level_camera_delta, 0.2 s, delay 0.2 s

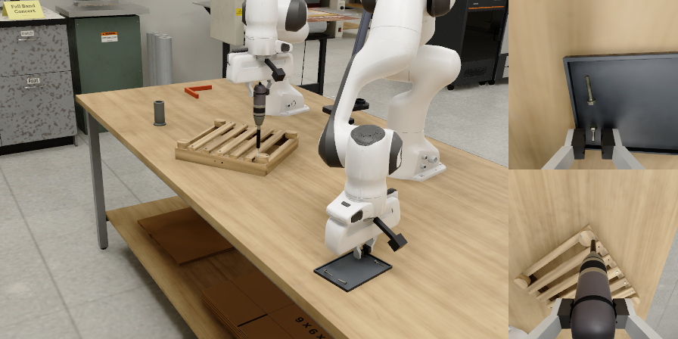R 26 403 1544, 0 100 -1, -86 0 -51, 35. L 259 638 1082, 8 100 6, -80 10 -59, 14. Camera 658, 1 38 92, 100 -3 0

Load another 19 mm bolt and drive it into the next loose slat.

R501503500500530500465 L500500500
